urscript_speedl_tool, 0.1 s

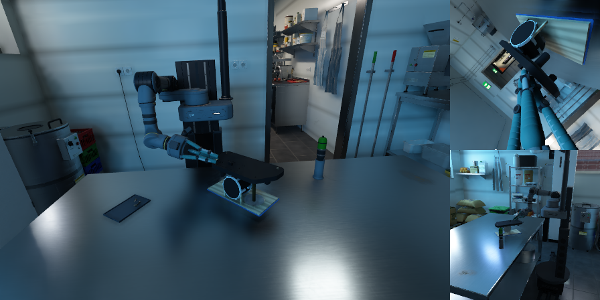R -59 363 814, 92 24 -30, -23 97 8, 12. Base. Camera 512, -2 37 93, 100 5 0

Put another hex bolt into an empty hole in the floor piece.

speedl(in_tool([0.003, 0.003, -0.010, 0.00, 0.00, 0.00]), a=5)
rq_move(241)
set_base([0.000, 0.000, 0.00])
